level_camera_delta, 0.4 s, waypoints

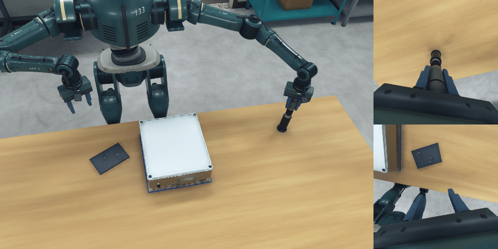R -376 954 825, 0 100 0, -80 0 -60, 60. L 519 1051 944, 1 100 0, -95 1 31, 30. Base. Camera 1978, 3 79 62, 100 -4 0

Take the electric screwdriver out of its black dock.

R507512496500490500477 L500487500500500500470 B500500500
